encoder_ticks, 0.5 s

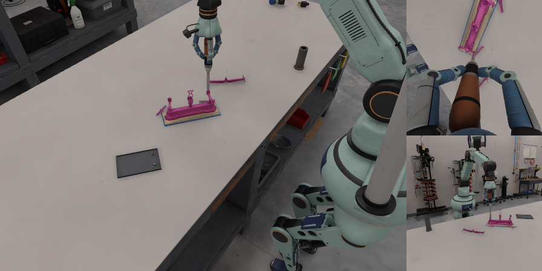R joints 0 31 77 2 65 43, 559 5 229, -3 3 -100, 72 -69 -4, 22, tips 0 -26 145, 14 6 143, -14 7 143. Torso joints 253. Base. Camera -13 787 836, 42 -55 -73, -80 -60 -1
2053,2400,2918,2073,2787,2534,22,0,-26,145,14,6,143,-14,7,143,253,0,0,2048

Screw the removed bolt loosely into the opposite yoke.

2057,2373,2966,2080,2742,3108,7,0,4,128,-7,-13,126,8,-12,124,253,0,0,2048
